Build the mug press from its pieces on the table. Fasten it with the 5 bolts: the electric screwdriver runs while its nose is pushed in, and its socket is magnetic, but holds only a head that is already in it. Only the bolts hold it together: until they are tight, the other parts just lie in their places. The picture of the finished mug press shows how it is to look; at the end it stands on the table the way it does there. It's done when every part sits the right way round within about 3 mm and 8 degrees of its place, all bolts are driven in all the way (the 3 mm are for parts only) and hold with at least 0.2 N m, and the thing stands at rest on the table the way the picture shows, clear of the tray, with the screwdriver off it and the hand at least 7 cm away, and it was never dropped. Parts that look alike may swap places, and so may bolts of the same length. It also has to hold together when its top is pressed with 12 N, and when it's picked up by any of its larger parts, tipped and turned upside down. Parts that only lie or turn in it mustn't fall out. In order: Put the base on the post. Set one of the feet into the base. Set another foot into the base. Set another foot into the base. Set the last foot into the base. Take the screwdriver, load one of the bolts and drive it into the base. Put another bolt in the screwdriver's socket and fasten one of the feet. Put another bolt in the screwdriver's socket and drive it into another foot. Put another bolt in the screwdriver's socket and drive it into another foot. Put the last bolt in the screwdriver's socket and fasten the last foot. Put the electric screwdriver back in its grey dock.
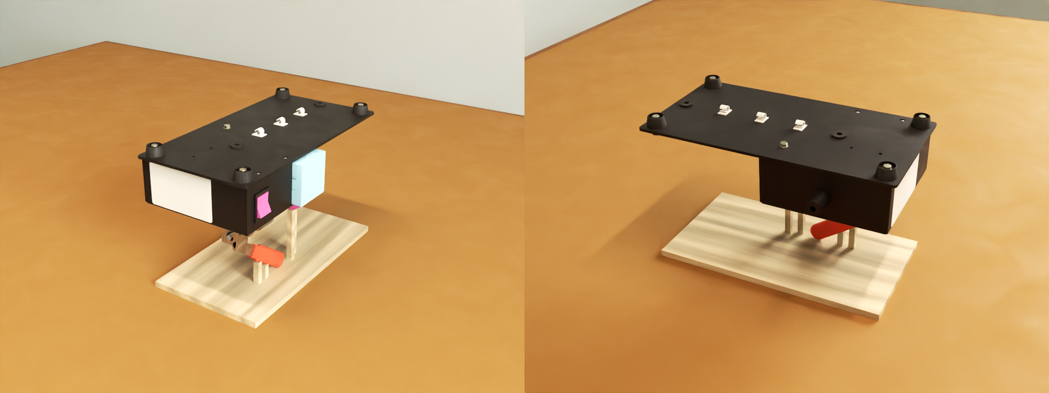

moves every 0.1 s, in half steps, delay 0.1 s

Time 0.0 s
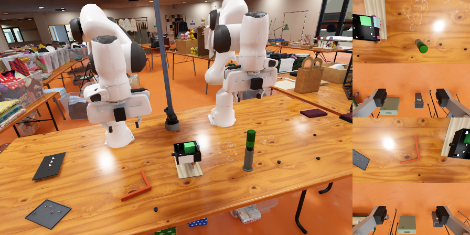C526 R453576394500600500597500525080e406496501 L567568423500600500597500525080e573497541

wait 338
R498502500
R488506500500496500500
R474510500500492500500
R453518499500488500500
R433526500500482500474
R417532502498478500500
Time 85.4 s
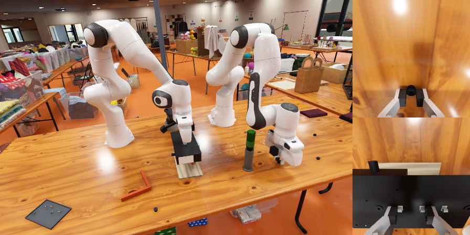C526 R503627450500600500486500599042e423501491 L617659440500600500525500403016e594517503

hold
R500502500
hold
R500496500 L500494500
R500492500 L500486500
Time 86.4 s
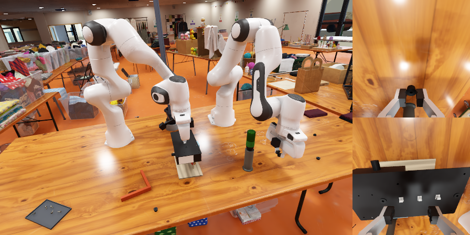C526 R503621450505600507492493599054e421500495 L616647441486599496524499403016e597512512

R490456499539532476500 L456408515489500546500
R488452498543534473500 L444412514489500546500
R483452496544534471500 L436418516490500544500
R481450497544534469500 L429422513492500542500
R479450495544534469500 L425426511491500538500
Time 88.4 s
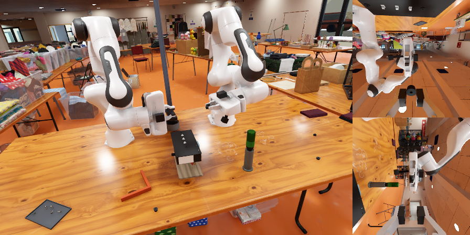C526 R495585447597500524500400500018e407496505 L529585452404510476525500403016e566496550

L401490499496500515500
L410500495
L426510493501498504500
L448512492
L471512492
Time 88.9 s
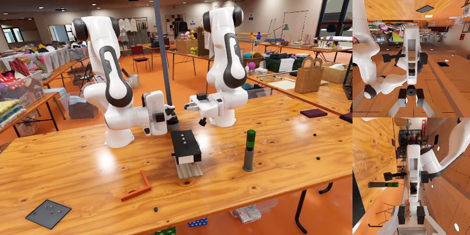C526 R495585448597500524500400500018e407496505 L506584451403500475525500403016e565496546

L487508496
hold
hold
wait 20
R502500502
R509500503
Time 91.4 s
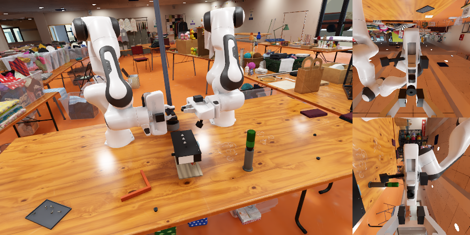C526 R495585448597500524500400500018e407496505 L504585450403500475525500403016e566497543

R517500506
R526502508
R527502508
R525502506
R521500507
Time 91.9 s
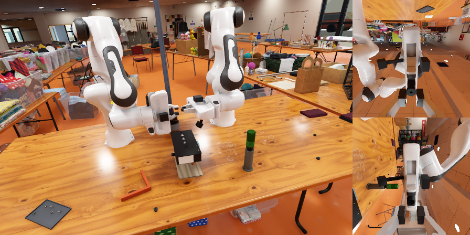C526 R500586449597500525500400499018e408496504 L504585450403500475525500403016e566497543

R515500506
hold
R502500500
R502500500500500500493
hold
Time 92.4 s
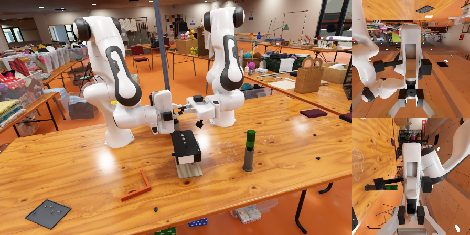C526 R503586450597500525500400500018e409496504 L504585450403500475525500403016e566497543

hold
hold
R500500500500500500495
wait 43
L500500500500500500515
L500500500500500500509
hold
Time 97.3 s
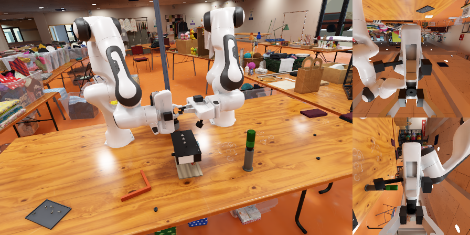C526 R503586450597500525500400499014e409496504 L504585450403500475525500403016e566497543

hold
R498500498 L502500500
R494500499 L506500501
R490500498498500502500 L519500503500500498500
R485500494497500507500 L535500505503502493500
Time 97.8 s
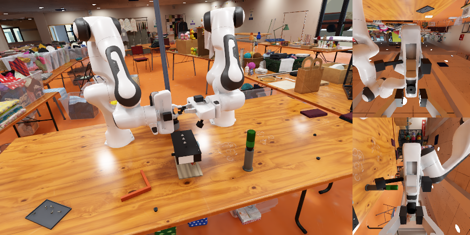C526 R503586450597500525501400500014e409496504 L505585450403501475525500403025e566497543

R482504490496500517500 L552500506508504489508
R482512487494500529500 L570502506513504482500
R483518480488500542500 L586506505517504475500
R488526473486500553500 L597510502518504471500e489500524
R491534465484500557500 L601514499518504471500
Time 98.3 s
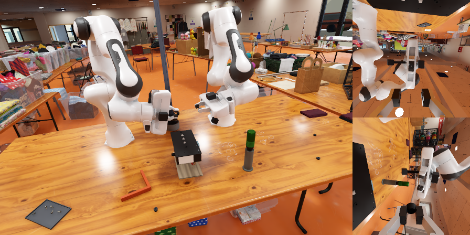C526 R498589446593526524525403506014e407496510 L523586452404518479523507403033e565496550

R494542458485500559500 L603518497516504473500
R497548454485500559500 L604522495515502476500
R499552452483500559500 L606524494513500476500
R499556450483500559500 L604526495511500476500
R501556451484500557500 L600528493511500478500
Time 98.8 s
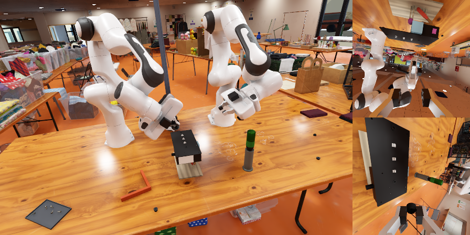C526 R496601434565574518571432518014e410496507 L550592451411542484524515404033e567496550

R502556457484500555500 L598530491511500480500
R503554463483500551500 L594530492509498480500
R502552469483500549500 L592528492507498481500
R501548478487500546500 L594530492507498479500
R500542484488500542500 L598534493507498479500
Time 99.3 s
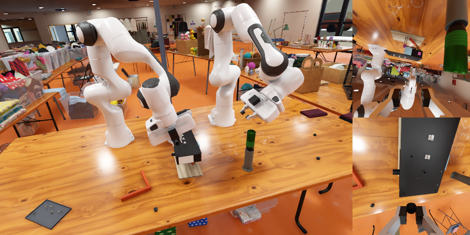C526 R496615424522597506594477524014e417499492 L576599449420558487528518406033e575496543

R499530490491500532500 L600536493507498479500
R497520494493498521500 L600536491507498479500
R498508498498498510500 L602538491507496479500
R498504500 L600540491507496479500
L600542493507496477500
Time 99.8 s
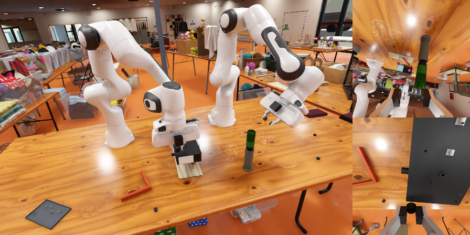C526 R495621422500600500597500525014e421503484 L602609448432573490534519408033e586499536

L600542493507496477500
L598544491507496477500
L596544492507496477500e549522476
L596546492504496475500
L598548491504496473500
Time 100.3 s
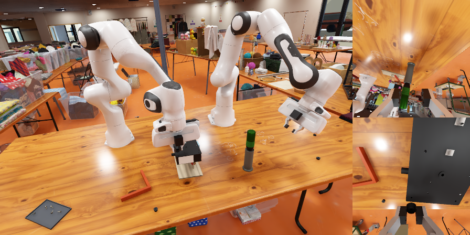C526 R495621422500600500597500525014e421503484 L629620446449586493540517410033e598504529

L596552490506498471500
L594554492506496471500
L588558493505496467500
L584562494505498463500
L572560491504498461500
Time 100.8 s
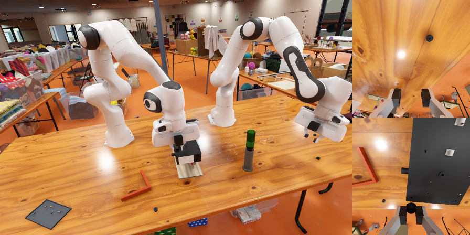C526 R495621422500600500597500525014e421503484 L654634444473596497547510412033e609511521

L560556493505498463500
L540540494503500469500
L524528496503500477500
L512514496
hold
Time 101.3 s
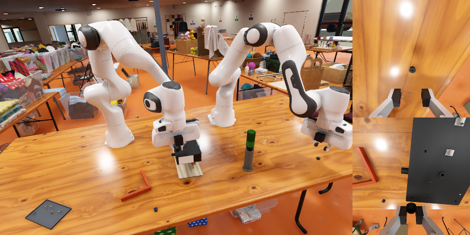C526 R495621422500600500597500525014e421503484 L666645443499600500549501413033e612518513

L500500500500500498500
hold
hold
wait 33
R502502500 L500504500
R502506500 L500510500
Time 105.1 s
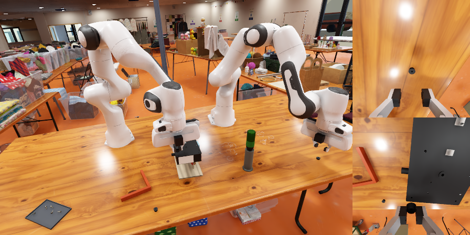C526 R495621422500600500597500525014e421503484 L666645443500600500549500413033e612518513

R500512500 L502520500
R500516498 L502532500
R502520500 L502542500
R502516500 L502544500
R500512500 L500538500
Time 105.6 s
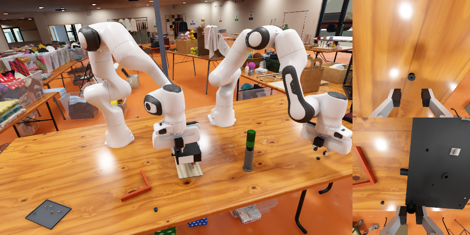C526 R496624422500600500597500525014e422504482 L666652443500600500549500413033e614522510

L500528498
R500504500 L500518498
L500512500
R500502500
L500502500
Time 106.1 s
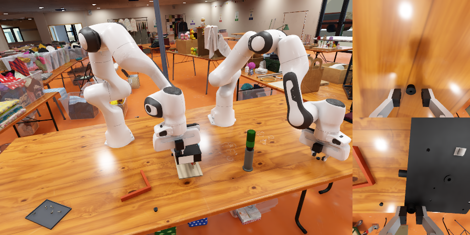C526 R496626422500600500597500525014e423505481 L666659443500600500549500413033e616526507

L500502500500500500481
hold
L500500500
hold
L500500500500500500495
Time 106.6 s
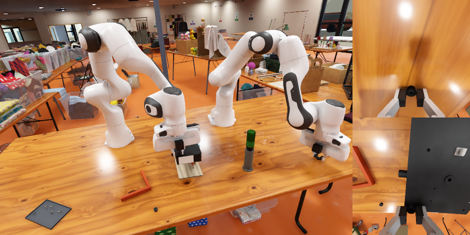C526 R496626422500600500597500525014e423505481 L666659443500600500549500413016e616526507

hold
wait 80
R500500500500500500514
R500500500500500500506
hold
hold
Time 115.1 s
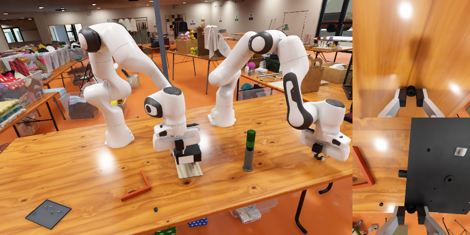C526 R496626422500600500597500525020e423505481 L666659443500600500549500413015e616526507

L500498500
R500496500 L500494500
R500488500 L498486500
R500476500501500494500 L492470501497502507500
R499464504504500485503 L484452500494502513500
R497448509506500473500 L470436500491502522500
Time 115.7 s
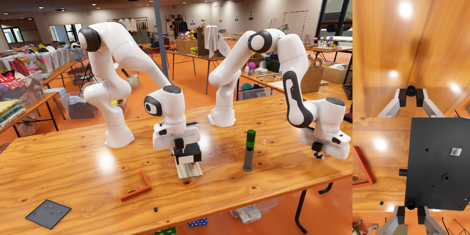C526 R496624422502600501597498525020e422504482 L665656443498600500548501412015e616524509

R498436512511502462500 L452432501490504528500
R495426519511502454497 L440432503488504530500
R490424526513500450500 L430436504488504530500
R489424534514500447500 L422440504490504528500
R488426538518500445500 L416442504492504527500
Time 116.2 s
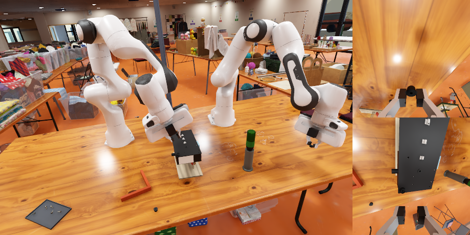C526 R495607426537592509589462523018e414497499 L652639443476597490545502411015e613513521

R490430544518500443500e461492562 L410444505492504526500
R491438546516500443500 L410446505491504524500
R493450548516500443500 L406450506491504522500
R495460545518498443500 L406450506493502521500
R500474542517498441500 L404452504493502521500
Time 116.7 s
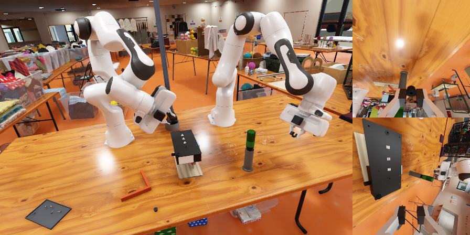C526 R492589438578559519557419515018e404496516 L629625445456588484542504409015e601504530

R506484538517498441500 L404454504493504521500
R511494531516498447500 L404456506493504521500
R513498522515498453500 L404456504493504519500
R513502516511498466500 L402458505493504519500
R509504509509500476500 L402460505493504519500
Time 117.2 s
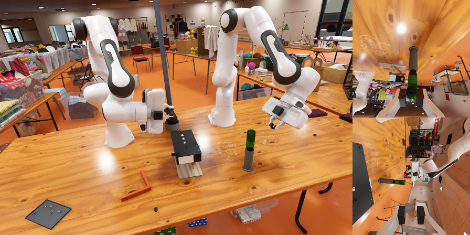C526 R494585447596512524511401504018e404495510 L604613446441578479539505408015e585498537

L402460507493502521500
R500502502503498495500 L400460507493502521500
L400462507493504519500
L400464507493504519500
L398466505493504519500
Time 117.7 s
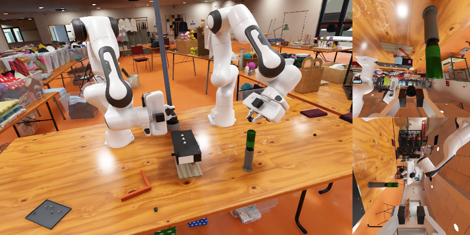C526 R495585448597500525500400500018e406496504 L577602448429566476536505407015e570496545

L397466503493502519500
L397468503493502521500
L397470503491504522500e469504525
L397472503491504522500
L398474505491504522500
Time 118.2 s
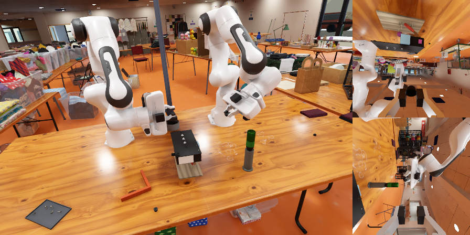C526 R495585448597500525500400500018e406496504 L550594449418550474533505406015e560497553

L398474505491502524500
L398476505490504526500
L398480505488504530500
L397482503489504532500
L407486502489504534500
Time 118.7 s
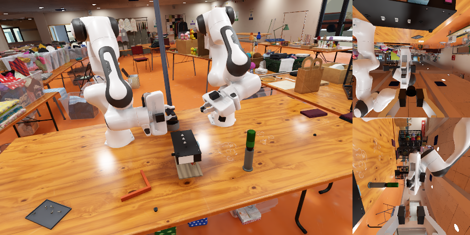C526 R495585448597500525500400500018e406496504 L523587450408529473529503404015e558497555

L421490500487504532500
L443496500490504528500
L464498499493502521500
L482500499
L494500501499500504500
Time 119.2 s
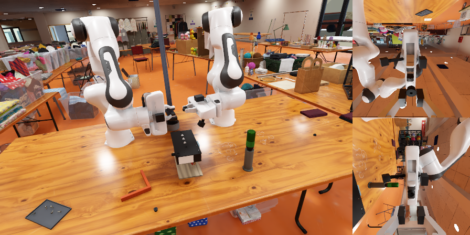C526 R495585448597500525500400500018e406496504 L505585450403502475525500403015e565497544

L500500500
hold
hold
hold
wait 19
R504500501
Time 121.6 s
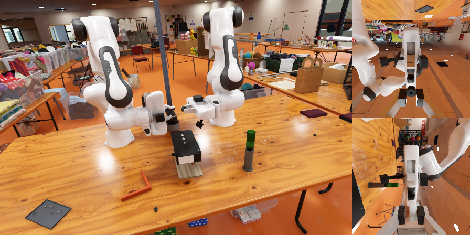C526 R495585448597500525500400500018e406496504 L504585450403500475525500403015e565497543

R510500502
R519500505
R527500506
R529502508
R527502506
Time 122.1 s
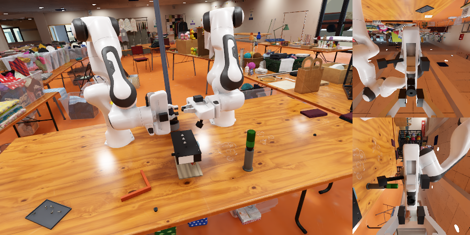C526 R500586449597500525500400500018e407496503 L504585450403500475525500403015e565497543

R519500503
R512500502
hold
R502500502
R500500500500502500493
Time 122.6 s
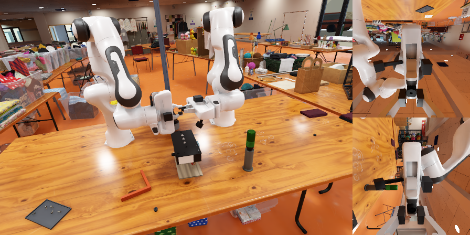C526 R503586450597500525500400500018e408496502 L504585450403500475525500403015e565497543

hold
R500500500500500500500
R500500500500500500496
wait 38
L500500500500500500514
L500500500500500500509
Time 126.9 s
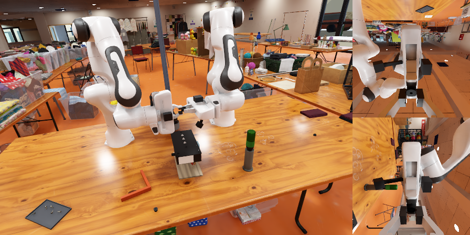C526 R503586450597500524500400500013e408496503 L504585450403500475525500403015e565497543

hold
hold
hold
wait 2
R496500501 L507500503
R492500499500500502500 L519500505
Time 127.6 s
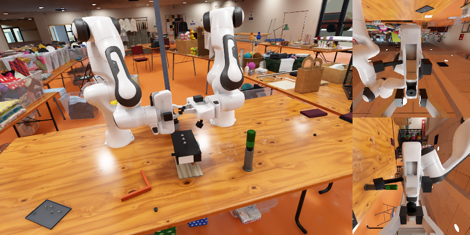C526 R503586450597500524500400500013e408496503 L504585450403500475525500403024e565497543

R487498494497500509500 L538502509503500493500
R485498492496498515500 L555506514506500487508
R488496490492498527500 L574512519509498478500e467500549
R494500485490500540500 L590518521510498474500
R507502477487500550500 L598522522512496472500
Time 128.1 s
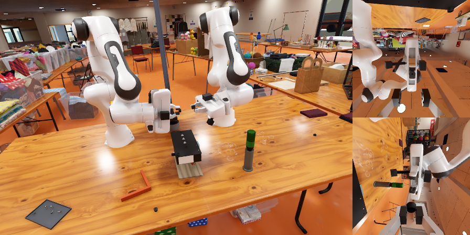C526 R500585448596515525515401503013e406496507 L518587454404513474526502404032e561497551

R518510469486500557500 L601528523512496472500
R529520463483500559500 L601528523510496474500
R535532460483500559500 L602528521509496476500
R540544460483500559500 L600528521509498478500e495502497
R542554457482502557500 L599528524509498480500
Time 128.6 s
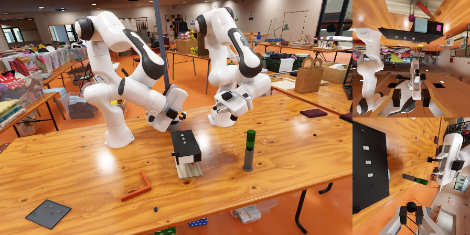C526 R506591438574564521562423515013e408496509 L545594460411537473531504405032e557497558

R542562459484502555500 L597528524507498481500
R541566464483500551500 L595528524508496483500
R536572468483500551500e554528431 L597528524508496483500
R532576473484500553500 L598528522508498483500
R525574478485500551500 L600530521508498483500
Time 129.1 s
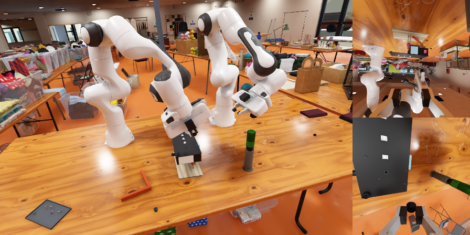C526 R516608428532594509591467523013e421501491 L571601466419552473535505406032e559497555

R516566483486500544500 L600532521508498483500
R509548491489500534500 L603532523508496483500
R503532495493500523500 L602530521506496483500
L601530523505496481500
R498506498499500504500 L601532525507496481500
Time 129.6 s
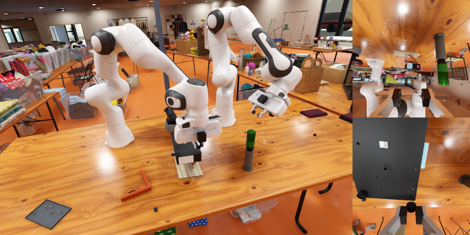C526 R519621425500600500597500524013e434509482 L598609473429565474538505408032e570496549

R500502500 L603534523508496483500
L603534523508498483500
L605534523507496481500
L605532523507496481500
L603534523507496481500
